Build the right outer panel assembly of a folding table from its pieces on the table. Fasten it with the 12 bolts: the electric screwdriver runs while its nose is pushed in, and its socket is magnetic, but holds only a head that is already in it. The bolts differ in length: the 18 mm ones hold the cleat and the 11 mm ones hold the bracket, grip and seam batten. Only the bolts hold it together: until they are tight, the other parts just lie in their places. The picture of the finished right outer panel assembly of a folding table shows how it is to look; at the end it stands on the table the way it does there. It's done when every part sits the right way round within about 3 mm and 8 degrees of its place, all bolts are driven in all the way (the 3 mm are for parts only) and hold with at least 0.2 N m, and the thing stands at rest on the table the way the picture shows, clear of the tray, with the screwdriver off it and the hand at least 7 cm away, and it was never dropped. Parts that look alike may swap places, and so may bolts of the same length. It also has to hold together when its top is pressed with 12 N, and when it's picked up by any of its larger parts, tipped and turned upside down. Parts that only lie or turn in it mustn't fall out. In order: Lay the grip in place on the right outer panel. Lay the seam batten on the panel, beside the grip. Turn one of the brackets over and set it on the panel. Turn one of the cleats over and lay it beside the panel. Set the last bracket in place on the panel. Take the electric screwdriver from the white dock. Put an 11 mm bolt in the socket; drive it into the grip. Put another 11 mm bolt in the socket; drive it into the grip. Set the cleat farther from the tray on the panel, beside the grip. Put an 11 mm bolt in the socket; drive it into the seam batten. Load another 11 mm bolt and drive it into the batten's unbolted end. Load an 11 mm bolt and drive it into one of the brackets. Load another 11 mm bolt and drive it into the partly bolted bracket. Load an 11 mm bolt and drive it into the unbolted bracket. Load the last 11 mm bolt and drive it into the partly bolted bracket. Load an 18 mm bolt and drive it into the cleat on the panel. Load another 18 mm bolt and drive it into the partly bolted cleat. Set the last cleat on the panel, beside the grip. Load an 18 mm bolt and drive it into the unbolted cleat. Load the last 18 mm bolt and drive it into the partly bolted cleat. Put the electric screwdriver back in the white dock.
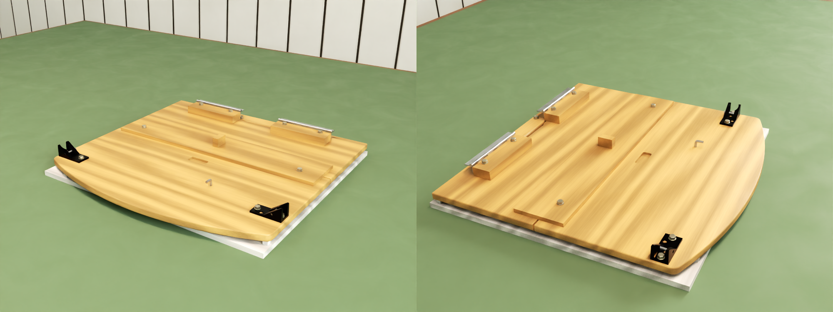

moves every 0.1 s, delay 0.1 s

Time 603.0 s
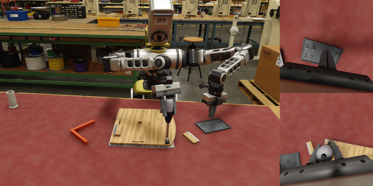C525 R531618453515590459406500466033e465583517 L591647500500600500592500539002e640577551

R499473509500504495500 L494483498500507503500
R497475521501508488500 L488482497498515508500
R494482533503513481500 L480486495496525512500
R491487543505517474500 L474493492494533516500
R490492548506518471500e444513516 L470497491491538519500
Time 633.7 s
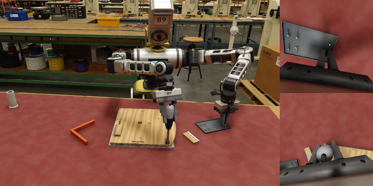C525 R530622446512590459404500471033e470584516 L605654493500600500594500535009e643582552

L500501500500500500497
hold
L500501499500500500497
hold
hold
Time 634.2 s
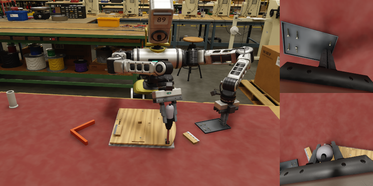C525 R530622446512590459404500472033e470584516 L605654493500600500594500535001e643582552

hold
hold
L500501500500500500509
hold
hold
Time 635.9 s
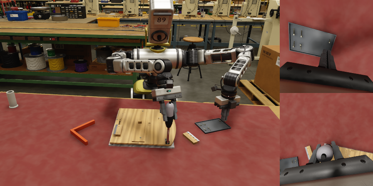C525 R530619446515590459406500466033e470583516 L605648494500600500594500535001e643580553

R500499500
hold
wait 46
R500498500 L500499501
R500497500 L500498501
R500490502 L499492500500502501500
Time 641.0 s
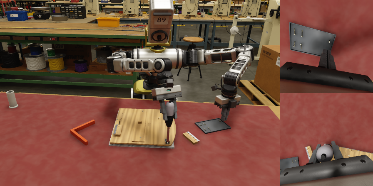C525 R530618446515590459406500466033e470583516 L605647494500600500594500535001e643580553

R500481503500501499500 L496483499500504502500
R499475510500503496500 L487480498498512506500
R497475520501506491500 L473484497496524512500
R494480532502510485500 L463490497494533517500
R493487543503513480500 L459494497492537519500e500507498
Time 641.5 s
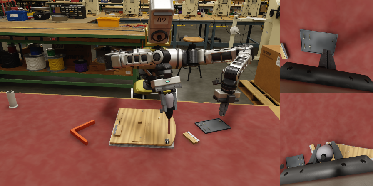C525 R530609451519589459405506471033e466579517 L599640493490600498598510516001e643579554

R492492551504515477500e444507513 L458497497489539519500
R492493553506515476500 L457497496485539520500
R493493549507513477500 L455497496481538520500
R494496541507511481500 L454496496477538521500
R496497529505508486500 L453495497473538521500
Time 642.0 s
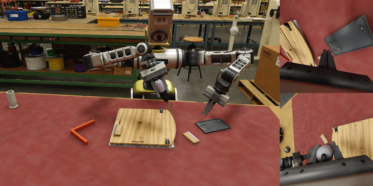C525 R525604476542580458411546497033e439583524 L576638490454589495575535444001e643585551

R498499516503504492500 L454495497470536521500
R499500506502502497500 L457495496470532520500
L461494496472525517500
L468495498479517513500
L476497499488510507500e493507491
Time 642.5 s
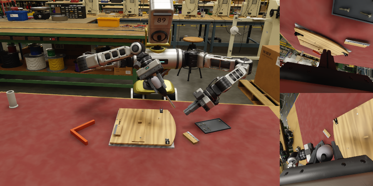C525 R524603484549576458418557507033e432585527 L552635488423563493516508402001e641597547

L485500499494504503500
L492500500
hold
hold
hold
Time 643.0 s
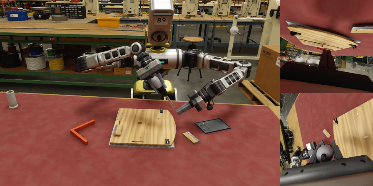C525 R524603484549576458418557507033e432586527 L544634488418557493507497400001e639599544

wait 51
L499497500
L498494501
L497493502
L497493501
L497494500
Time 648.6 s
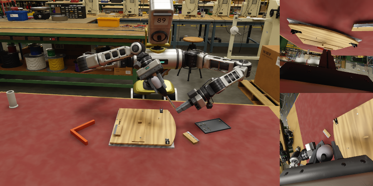C525 R524603484549576458418557507033e432586527 L544632488418557493507497400001e639598544

L498496499
hold
L498499500
hold
L498500500
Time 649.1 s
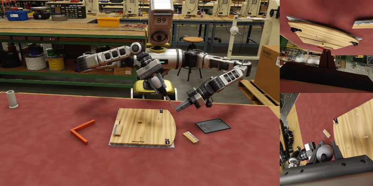C525 R524603484549576458418557507033e432586527 L543631488419558493507497400001e638597543

L498500500
L498500500
hold
L500498500
hold
hold
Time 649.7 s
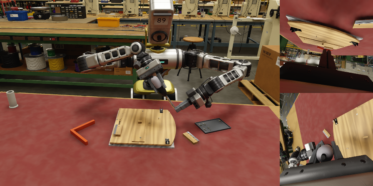C525 R524603484549577458418556507033e432585527 L542631488419558493507497400001e638597543

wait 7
L499499500500500498500
L500498500500500493500
R501500500499498499500 L500498500501501490500
R502500500497496499500 L500498500502503489500
R503500500495492499500 L500499500504506491500
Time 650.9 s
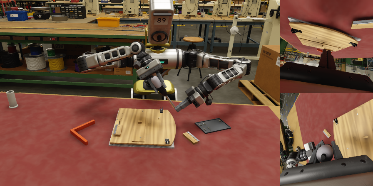C525 R524603484550576458418557506033e432586527 L543630488424565494506497400001e636594541

R503500500492488499500 L500498500506509496500
R503500500490485499500 L499498500507510499500
R503500500490484499500 L498498501508511501500
R503500500490484500500 L497498501508511501500
R503500500489484500500 L498499500507511501500
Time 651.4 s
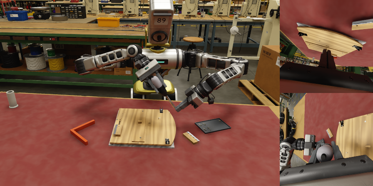C525 R525603484559570459420556480033e428590529 L543630488430571513490508401001e629592535

R502500501489485499500 L499499500507511501500
R502499501490485499500 L499499501508511500500
R502499501490485500500 L499499501508511500500
R502499500491486500500 L499499501507510501500
R501500500493489499500 L499499500505507501500
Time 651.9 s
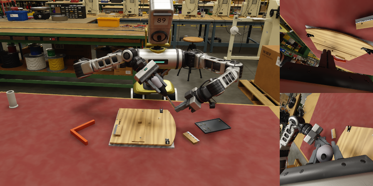C525 R526602484570562465430549448033e426595530 L543630488435567536471522407002e619595527

R501500500
hold
L500499501500501500500
hold
hold
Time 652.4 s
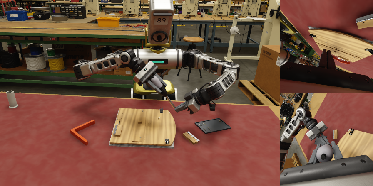C525 R526602484574560468436546438033e425597530 L543630488437565543465526410001e615595525

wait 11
L499499500500500501514
L499499500500500501512
hold
hold
hold
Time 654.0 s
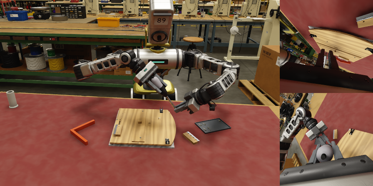C525 R526602484574559468436546438033e425597530 L542630488437565543464525410013e615595525

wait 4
L503500499
L508499497
L514497494
L517495492e501494501
R500499502500500501500e499495501 L513496494
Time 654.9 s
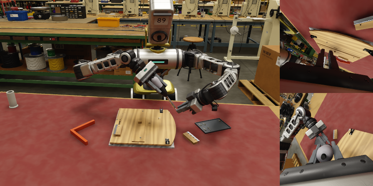C525 R526602484574559468436546438033e425597530 L546630486437565543464526410013e616595525

R501500505499499503500 L506497497500500499496
R504502517497495509500 L507495497501498498500
R507506530495490517500 L513493496503496495500
R509508543494485525500 L521496500506489487500
R509509551494482529500 L527501505509482479500
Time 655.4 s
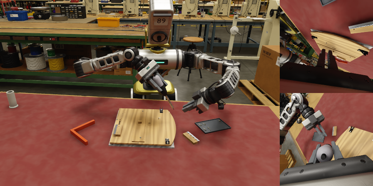C525 R528604491567568470435534432033e427592529 L552627484438566543468529410009e616592526

R509511550495482527500 L530506510511475473500
R507514542497484522500 L532510512512471470500
R505517528499489515500 L533512513511467469500
R503518515500494508500 L534512513509465469500
R501513505 L535512514506462470500
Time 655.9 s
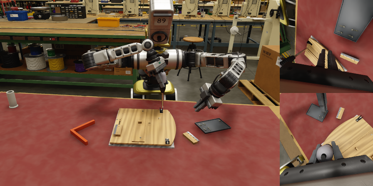C525 R531611514540589479450502413033e440581524 L568630489457584533530548417009e626584534

R500508501 L535512515504459471500e518479522
R500503500500500500500 L535511515501459473500
L534510514499459474500
L533510514496459476500
L532510514494460478500
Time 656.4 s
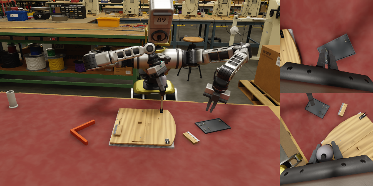C525 R532615515538590480452501412033e441582523 L587637497487598517594518470009e636574546

L529512512493463482500e513503516
L525516510492469486500
L517520507494480491500e510515506
L508521504497490495500
L503516501
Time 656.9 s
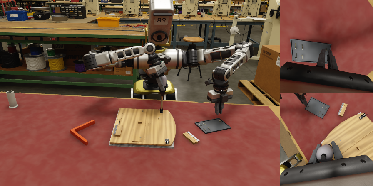C525 R532615515538590480452501412033e441582523 L601644503510599504595489528009e642576554

L500507500500499499500
L500502500
hold
hold
hold
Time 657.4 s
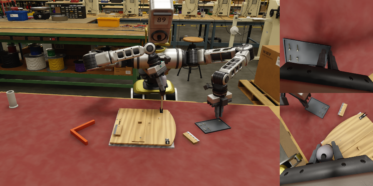C525 R532615515538590480452501412033e441582523 L601649504512599504594487532009e642578553

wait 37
R500500500
R500503500
R500505500
R499505500
R499503500
R500502500
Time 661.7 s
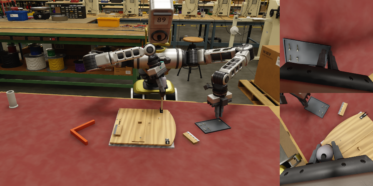C525 R532617515538590480452501412033e440583523 L601649504512599504594487532009e642578553

hold
R501501501
R500501501
hold
R499500500500500500500
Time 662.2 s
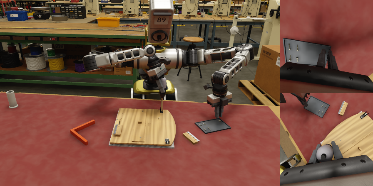C525 R532618515538590480452500412033e440583523 L601649504512599504594487532009e642578553

R500501500
hold
hold
hold
hold
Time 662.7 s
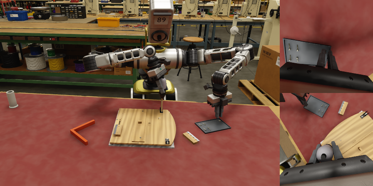C525 R532619515538590480452500412033e440584523 L601649504512599504594487532009e642578553

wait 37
R500500500
R500504500
R500507500
R499506500
hold
R500505500
